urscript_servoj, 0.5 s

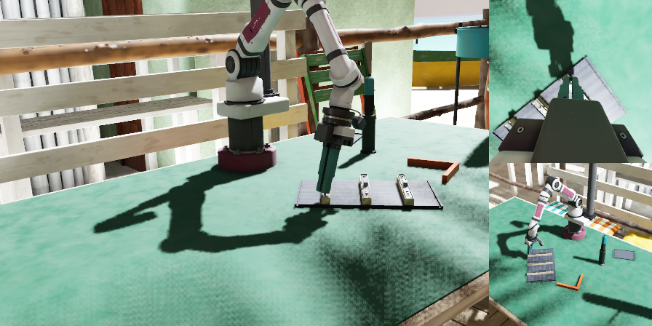R joints 3 42 104 -38 42 99, 400 -90 42, -1 -28 -96, -100 1 1, 5. Camera 1165 -851 396, -78 56 -26, 60 80 -5
servoj([0.0586, 0.7336, 1.8235, -0.6662, 0.7322, 1.7246])
rq_move(239)

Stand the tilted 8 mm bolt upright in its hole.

servoj([-0.0332, 0.7664, 1.8110, -0.8813, 0.8351, 1.9315])
rq_move(235)
